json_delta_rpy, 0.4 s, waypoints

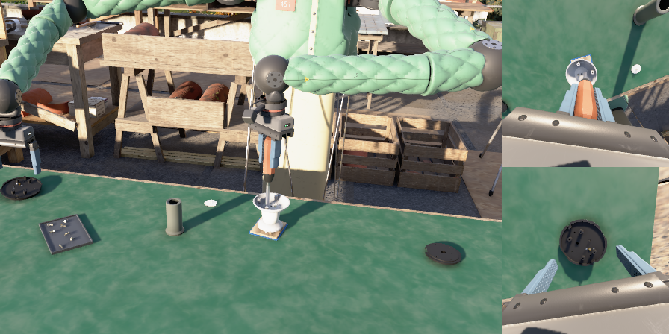R 667 -719 75, 0 1 -100, 0 -100 -1, 110. L 701 -3 193, 1 -1 -100, -64 -77 0, 29. Base. Camera 1753 144 668, -89 -16 -42, -19 98 3

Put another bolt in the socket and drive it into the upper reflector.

{"right": {"position": {"x": -0.5, "y": 0.0, "z": 0.3}, "rotation": {"roll": 0.4, "pitch": 0.5, "yaw": -0.2}}, "left": {"position": {"x": -0.7, "y": 0.5, "z": -3.1}, "rotation": {"roll": 0.1, "pitch": 0.0, "yaw": -0.3}, "grip": 0.00}, "base": {"forward": -0.1, "left": -0.5, "turn_left": 0.0}}
